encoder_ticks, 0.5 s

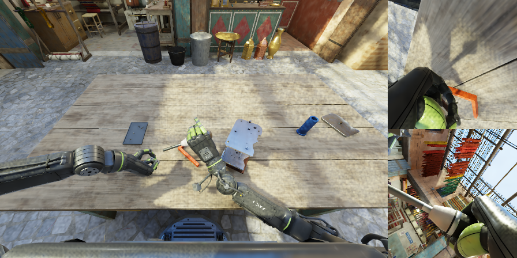R joints 9 28 -53 117 -102 -28 85, 438 8 170, 96 24 -13, -2 54 84, 0, tips 15 43 122, 21 49 125, 4 45 121, -12 47 122, -27 89 109. L joints 67 75 -96 136 64 -31 -117, 369 152 97, 81 -46 -36, 56 44 70, 0, tips 18 -39 106, 19 -52 108, 7 -45 63, -10 -43 56, -22 -41 51. Torso joints 377. Base. Head 0 50. Camera 98 1 581, 64 0 -77, 0 -100 0
2150,2364,1440,3375,882,1730,3014,0,15,43,122,21,49,125,4,45,121,-12,47,122,-27,89,109,2814,2905,950,3600,2772,1701,712,0,18,-39,106,19,-52,108,7,-45,63,-10,-43,56,-22,-41,51,377,0,0,2048,2049,2616

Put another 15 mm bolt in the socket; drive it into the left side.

2147,2362,1444,3379,891,1735,3006,0,22,65,112,18,23,110,4,43,121,-12,47,122,-27,89,109,2844,2848,920,3548,2764,1707,720,0,17,-42,105,20,-46,104,7,-45,63,-10,-43,56,-22,-41,52,376,0,0,2048,2049,2616
